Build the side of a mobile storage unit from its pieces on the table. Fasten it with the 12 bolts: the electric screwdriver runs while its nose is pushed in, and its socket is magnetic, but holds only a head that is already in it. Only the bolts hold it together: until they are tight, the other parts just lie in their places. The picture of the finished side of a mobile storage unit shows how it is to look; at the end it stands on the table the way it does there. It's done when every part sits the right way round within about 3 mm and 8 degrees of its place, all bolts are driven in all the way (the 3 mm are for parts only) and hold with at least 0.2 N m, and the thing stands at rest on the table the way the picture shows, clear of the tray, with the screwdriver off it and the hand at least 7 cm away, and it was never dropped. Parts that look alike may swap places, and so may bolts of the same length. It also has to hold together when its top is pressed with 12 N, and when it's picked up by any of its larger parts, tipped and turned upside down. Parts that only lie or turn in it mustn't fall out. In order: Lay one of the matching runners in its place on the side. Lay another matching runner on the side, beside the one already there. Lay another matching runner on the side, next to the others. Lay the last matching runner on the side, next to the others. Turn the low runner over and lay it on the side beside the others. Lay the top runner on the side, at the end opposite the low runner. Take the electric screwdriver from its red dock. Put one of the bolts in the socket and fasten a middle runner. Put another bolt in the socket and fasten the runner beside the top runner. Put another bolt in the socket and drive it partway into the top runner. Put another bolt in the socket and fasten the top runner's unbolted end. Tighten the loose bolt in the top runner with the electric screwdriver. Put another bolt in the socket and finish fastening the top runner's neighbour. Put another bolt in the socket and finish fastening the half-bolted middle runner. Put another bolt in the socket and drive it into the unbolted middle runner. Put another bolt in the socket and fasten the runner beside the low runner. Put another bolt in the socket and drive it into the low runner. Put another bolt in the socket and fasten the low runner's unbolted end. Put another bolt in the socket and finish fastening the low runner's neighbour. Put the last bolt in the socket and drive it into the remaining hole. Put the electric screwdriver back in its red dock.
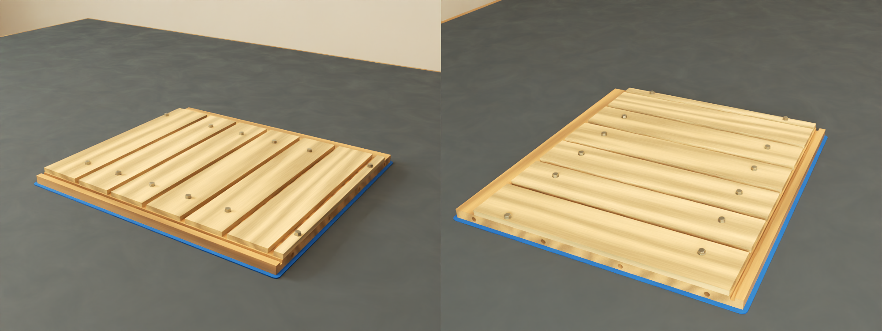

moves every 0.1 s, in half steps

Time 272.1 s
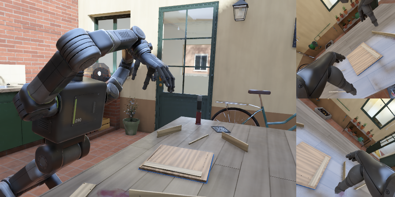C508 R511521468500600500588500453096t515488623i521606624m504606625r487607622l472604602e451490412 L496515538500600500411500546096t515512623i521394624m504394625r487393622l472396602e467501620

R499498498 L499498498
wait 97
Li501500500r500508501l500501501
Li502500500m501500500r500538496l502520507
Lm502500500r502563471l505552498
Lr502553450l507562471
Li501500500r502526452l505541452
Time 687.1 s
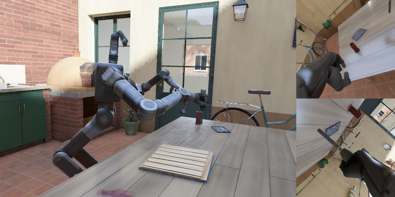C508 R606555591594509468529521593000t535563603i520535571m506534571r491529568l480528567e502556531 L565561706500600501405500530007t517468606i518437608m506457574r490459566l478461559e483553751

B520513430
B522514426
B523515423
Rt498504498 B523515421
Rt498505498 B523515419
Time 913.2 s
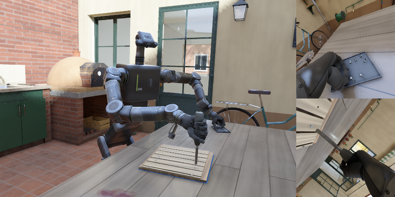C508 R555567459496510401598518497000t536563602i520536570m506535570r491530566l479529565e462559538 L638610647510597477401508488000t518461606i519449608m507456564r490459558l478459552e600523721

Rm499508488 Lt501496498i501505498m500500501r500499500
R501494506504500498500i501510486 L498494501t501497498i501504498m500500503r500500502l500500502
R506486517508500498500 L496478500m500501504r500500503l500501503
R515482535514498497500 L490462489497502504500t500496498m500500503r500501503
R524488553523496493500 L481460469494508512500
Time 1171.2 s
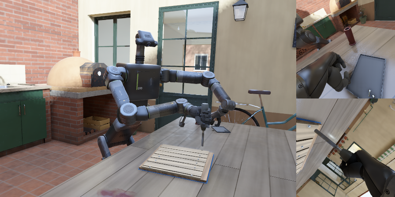C508 R574566512495509401599514496000t535563602i520537570m505535570r491531565l478530563e477565549 L622602636512597522570507429004t517467606i518439608m506457574r490460566l479461559e615519668

L484500503502562499500
Rm500507487 L485500505502562499500
L485500505500562500500
Rr498512489 L488498503500562500500e502486504
L491498504499562498500
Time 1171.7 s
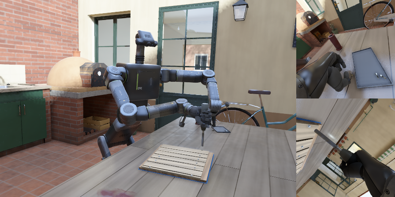C508 R574566512495509401599514496000t535563602i520537570m505535570r491531565l478530563e477565549 L619603636522597512521507402004t517467606i518439608m506457574r490460566l479461559e615515667

L491500504500562500500
L489498505500562500500
Rm501508487 L491498504500554500500
Ri501509484 L495498503500532500500
hold
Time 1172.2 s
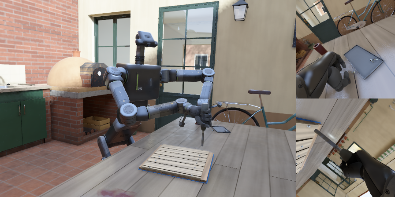C508 R574566512495509401599514496000t535563602i520537570m506535570r491531565l478530563e477565549 L618603637525597500473507404004t517467606i518439608m506457574r490460566l479461559e615513671

L497498499
hold
hold
hold
hold
hold
Rm500507487
hold
hold
hold
hold
hold
Ri502509484
hold
Rr499513489
hold
hold
hold
hold
Rm499508488
hold
hold
hold
hold
Ri501509485
Rm500507487
hold
hold
hold
hold
Rm501508487
hold
hold
Rl500512485
hold
Rr498512488
hold
Rl499511485
Rm500507487
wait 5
Rr499513489
hold
Rm499508488
hold
hold
Ri501509484
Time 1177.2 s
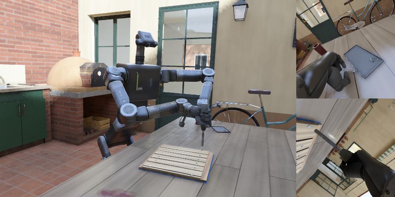C508 R574566512495509401599514496000t535563602i520537570m505535570r491531565l479530563e477565549 L618603637525597500473507404004t517467606i518439608m506457574r490460566l479461559e615514670

hold
Rm500507487
L508506498499500498500e498498492
L520518495
L520526495
L509530496
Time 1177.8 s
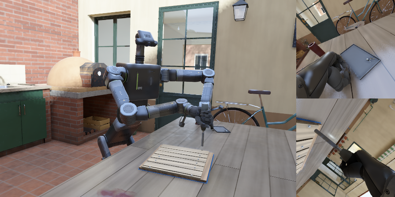C508 R574566512495509401599514496000t535563602i520537570m505535570r491531565l479530563e477564549 L621608636525597500473507404004t517467606i518439608m506457574r490460566l479461559e615514668

L501518497
Rm501508487 L497506499
hold
hold
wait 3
L500500500
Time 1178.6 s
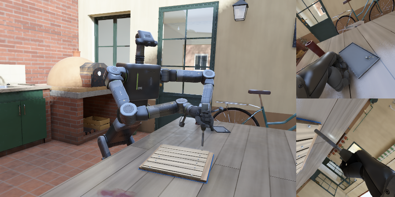C508 R574566512495509401599514496000t535563602i520537570m506535570r491531565l479530563e477564549 L621610636525597500473507404004t517467606i518439608m506457574r490460566l479461559e615516667

L500504500
Rm500507487 L500506500
L499506498
L498496501t500500501
hold
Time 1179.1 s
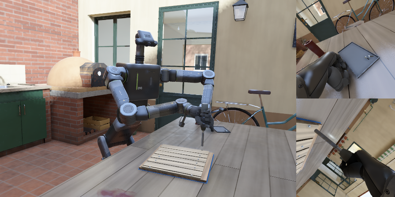C508 R574566512495509401599514496000t535563602i520537570m506535570r491531565l479530563e477564549 L622611635526597500473507404003t517466606i518439608m506457574r490460566l479461559e614517667

hold
L497498499
Rl499511485
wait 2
Rm499508488 Lt500496500i501505500
L498500501
L498502501502502499500i501505500
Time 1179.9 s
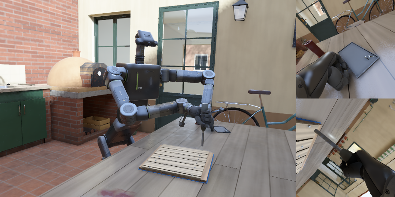C508 R574566512495509401599514496000t535563602i520537570m505535570r491531565l478530563e477564549 L622611635525597500473507404000t517464606i519442608m506457574r490460566l479461559e614517667

Li500505499
Li500505500
Rm500507487 L499500503t500499501i500504500
Lt500498501
Lt500497501
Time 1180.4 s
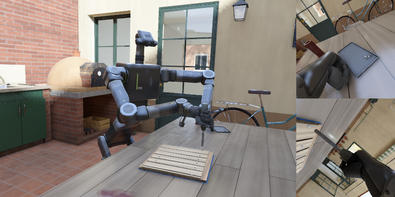C508 R574566512495509401599514496000t535563602i520537570m505535570r491531565l478530563e477564549 L622611635526597500472507404000t518462606i519448608m506457574r490460566l479461559e614517666

Lt500496500
Lt500499499i501504498r500500499
Rr498512488 Lt501495496i502508495m500500498r500500497l500500498
Rm501508487 Lt501490494i502512492m500500497
Lt501488493i501511492m500500497r500500497l501500497
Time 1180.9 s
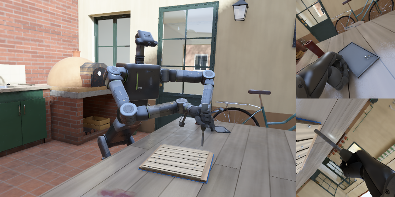C508 R574566512495509401599514496000t535563602i520537570m505535570r491531565l478530563e477564549 L622611635526597500472507404000t518461606i521449608m506457572r490460564l479461558e614517666

L500500500t501488493m500500497r500500497
Ri502509485 Lm500500497r500500497l501499498
Lm500500497r500500497l500500498
Lm500500497r500500497l500500498
Lm500500497l500500498
